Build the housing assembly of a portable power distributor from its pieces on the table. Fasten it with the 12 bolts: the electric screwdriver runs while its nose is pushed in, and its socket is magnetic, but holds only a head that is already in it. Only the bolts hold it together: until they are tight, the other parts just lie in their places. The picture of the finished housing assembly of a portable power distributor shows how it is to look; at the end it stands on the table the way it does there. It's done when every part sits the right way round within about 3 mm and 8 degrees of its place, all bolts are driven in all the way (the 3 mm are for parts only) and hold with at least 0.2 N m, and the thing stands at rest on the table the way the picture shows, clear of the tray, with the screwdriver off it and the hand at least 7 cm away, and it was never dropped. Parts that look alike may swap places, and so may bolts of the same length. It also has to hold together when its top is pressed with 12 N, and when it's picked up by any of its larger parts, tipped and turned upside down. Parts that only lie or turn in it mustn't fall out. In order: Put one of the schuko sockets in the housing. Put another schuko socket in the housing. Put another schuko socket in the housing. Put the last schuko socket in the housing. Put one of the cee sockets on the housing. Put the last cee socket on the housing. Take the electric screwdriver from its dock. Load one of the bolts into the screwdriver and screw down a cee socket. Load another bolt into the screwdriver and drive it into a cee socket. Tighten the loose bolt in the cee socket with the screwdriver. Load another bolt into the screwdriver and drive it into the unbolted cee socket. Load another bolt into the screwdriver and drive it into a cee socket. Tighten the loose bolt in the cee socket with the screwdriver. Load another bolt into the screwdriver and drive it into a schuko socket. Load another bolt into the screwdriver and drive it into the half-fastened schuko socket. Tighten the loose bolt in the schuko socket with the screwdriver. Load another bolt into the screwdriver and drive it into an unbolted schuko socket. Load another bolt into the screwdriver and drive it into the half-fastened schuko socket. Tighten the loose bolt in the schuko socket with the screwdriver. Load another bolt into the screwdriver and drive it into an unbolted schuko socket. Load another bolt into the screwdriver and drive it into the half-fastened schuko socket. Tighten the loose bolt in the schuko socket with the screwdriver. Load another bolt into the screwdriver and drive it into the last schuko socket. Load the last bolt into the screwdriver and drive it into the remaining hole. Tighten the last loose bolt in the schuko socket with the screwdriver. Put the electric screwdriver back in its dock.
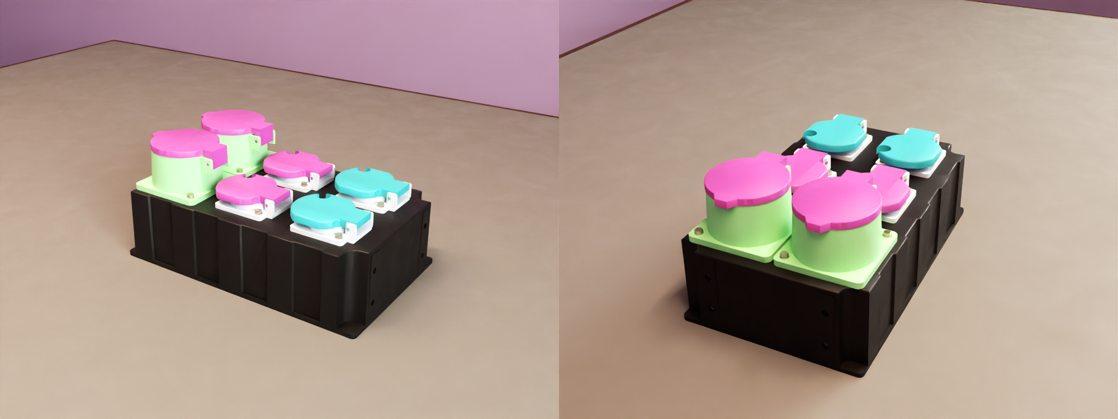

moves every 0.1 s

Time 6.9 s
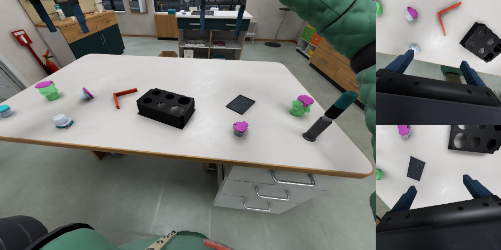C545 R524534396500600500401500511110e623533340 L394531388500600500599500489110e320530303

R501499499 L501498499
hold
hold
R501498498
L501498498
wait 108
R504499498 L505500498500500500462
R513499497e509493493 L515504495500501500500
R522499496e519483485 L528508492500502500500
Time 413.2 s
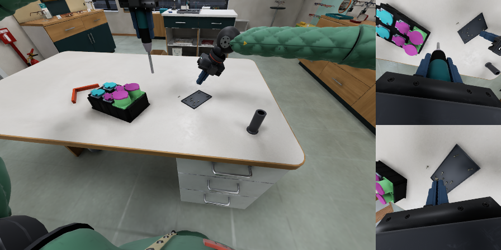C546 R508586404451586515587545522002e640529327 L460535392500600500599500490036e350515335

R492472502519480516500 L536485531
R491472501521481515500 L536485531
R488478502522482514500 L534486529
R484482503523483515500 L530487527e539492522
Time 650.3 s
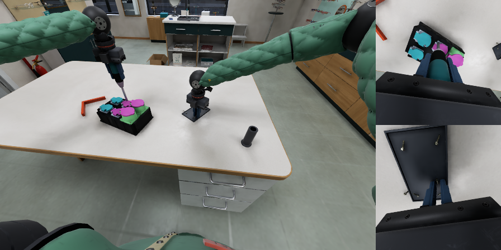C546 R508634395500600500581500441011e607517343 L413581403500600500599500488036e325538313

hold
hold
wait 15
L501499499
L501500499
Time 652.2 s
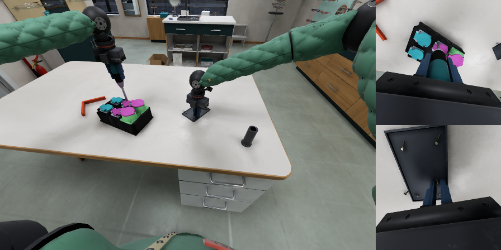C546 R508634395500600500581500441012e607517343 L413581403500600500599500488036e325538313

L501501498
L501502498
L501503499
L501504499
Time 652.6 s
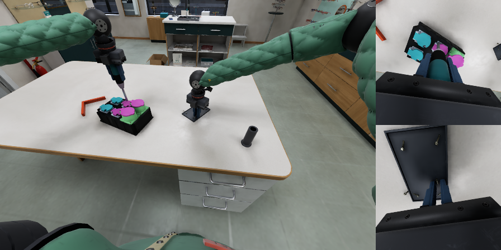C545 R508634395500600500581500441012e607517343 L413582403500600501599500488036e325539313

L501503500
hold
hold
L500502499
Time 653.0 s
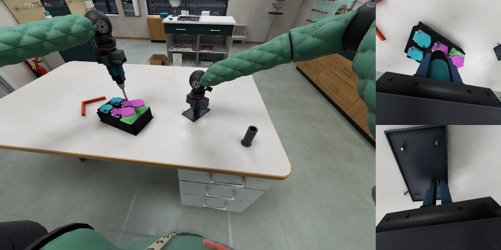C545 R508634395500600500581500441012e607517344 L413583404499600500599501488036e325539314

L500501498
L501501498
hold
hold
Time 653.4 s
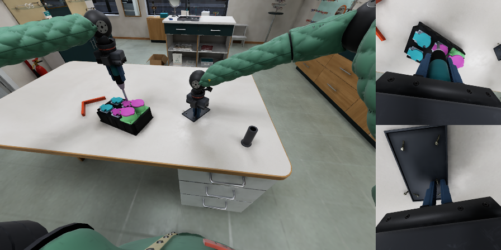C545 R508634395500600500581500441011e607517344 L413583403500600501599501488036e325539313

L502501499
hold
hold
L501500500
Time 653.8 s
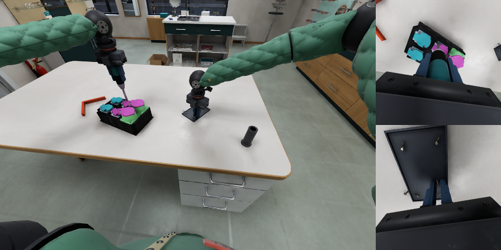C545 R508634395500600500581500441011e607517344 L413583403499600501599501488036e325539314

L500499499
L501498499
L501498498
hold
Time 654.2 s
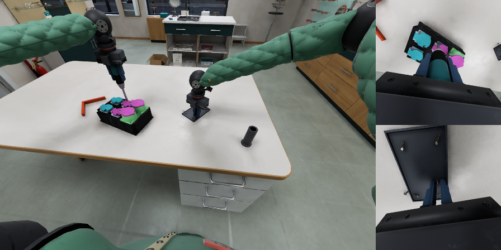C545 R508634395500600500581500441011e607517344 L413583403499600500599501488036e325539313

hold
hold
hold
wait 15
L501501499
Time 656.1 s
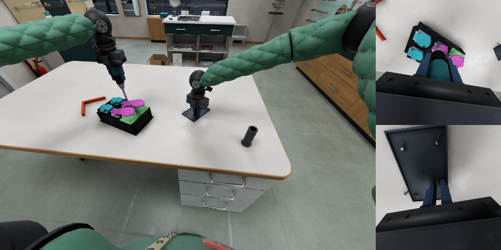C545 R508634395500600500581500441011e607517343 L413583403499600501599501488036e325539313

L501502499
L501502499
L501502499
L501502499
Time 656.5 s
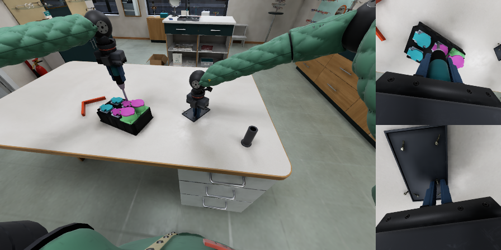C545 R508634395500600500581500441012e607517344 L413583403499600501599501488036e325539313

L501503499
hold
hold
L501503499
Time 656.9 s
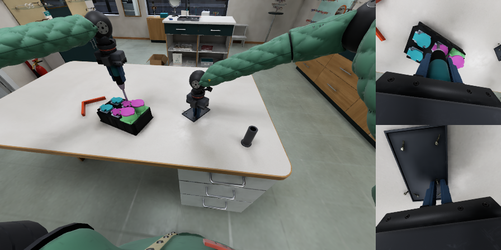C545 R508634395500600500581500441012e607517344 L413584403499600501599501488036e325539313

hold
L501503499
hold
hold
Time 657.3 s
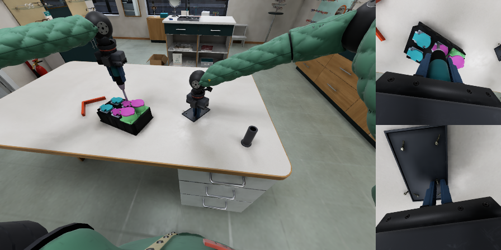C545 R508634395500600500581500441012e607517344 L413584403499600500599501488036e325539314

L501503499
L501504499
hold
hold
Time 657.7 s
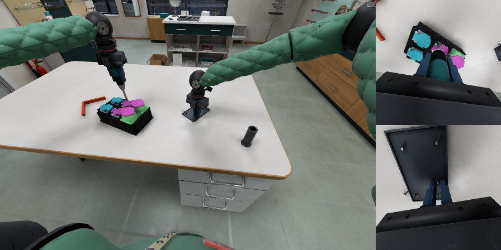C545 R508634395500600500581500441012e607517344 L413584404499600500599501488036e325540314

hold
hold
hold
hold
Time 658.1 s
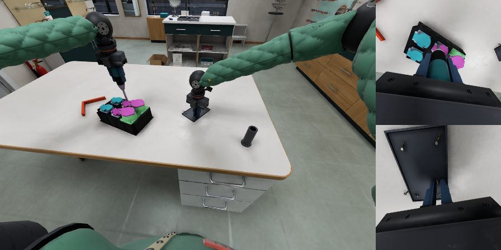C545 R508634395500600500581500441011e607517344 L413584404499600500599501488036e325540314

hold
hold
L501504498
hold
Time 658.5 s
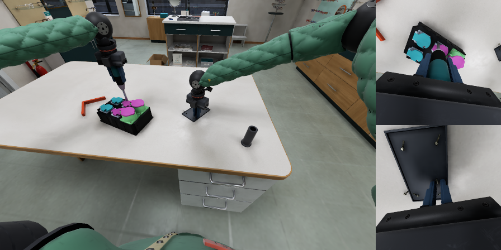C545 R508634395500600500581500441012e607517344 L413584403499600501599501488036e325540314

hold
L501504499
hold
Le508578516
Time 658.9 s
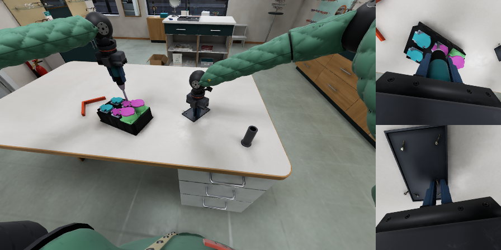C545 R508634395500600500581500441012e607517344 L413584404499600501599501488036e325540314

Re496506504
R500500500 Le506563511
hold
hold
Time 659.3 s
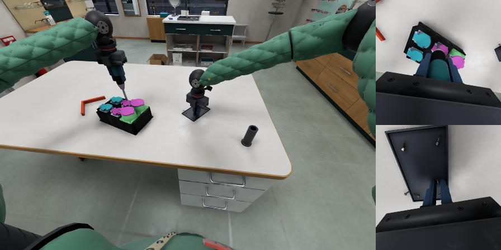C545 R508633395500600500581500441011e607516344 L413583403499600500599501489036e327556317

hold
hold
hold
hold
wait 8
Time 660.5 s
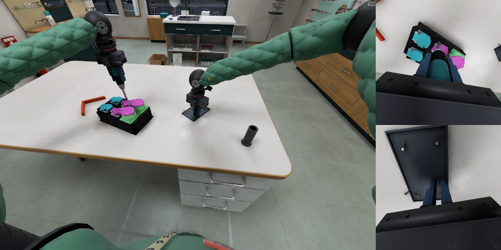C545 R508633395500600500581500441012e607516344 L413584404499600501599501488036e326557317

L502497497
L503484495
L505477488
L509475477
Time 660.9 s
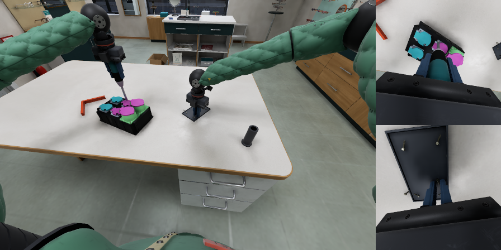C546 R508633395500600500581500441011e607516343 L414578400499600502599501488036e326556316

L512484470
L511494473
L507502482
L503505491
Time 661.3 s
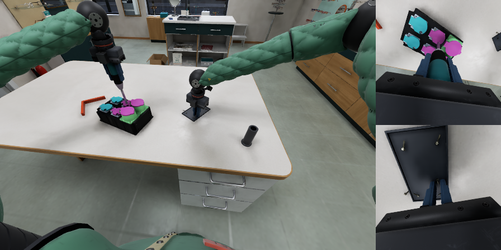C545 R508633395500600500581500441012e607516343 L418577391500600501599501488036e325556314

L502504496
hold
hold
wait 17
L501499499
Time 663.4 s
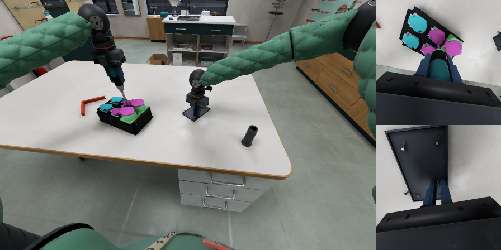C546 R508633395500600500581500441011e607516343 L418578391500600500599500488036e324556313

L501503498
L501505498
L501504500
L501504500
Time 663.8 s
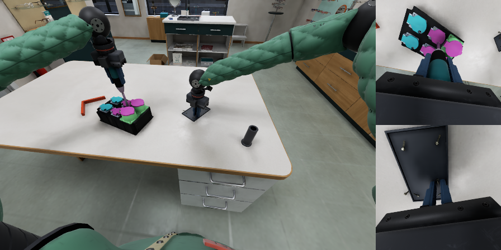C545 R508633395500600500581500441012e607516344 L418580391500600501599500488036e324557313

L500503499
L499501498
L500499497
hold
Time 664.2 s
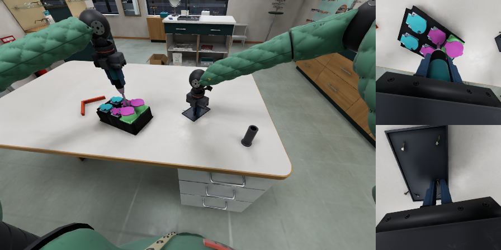C546 R508633395500600500581500441011e607516343 L418582391500600501599500488036e323557312

L502497497
L503497498
L503497499
L502497500
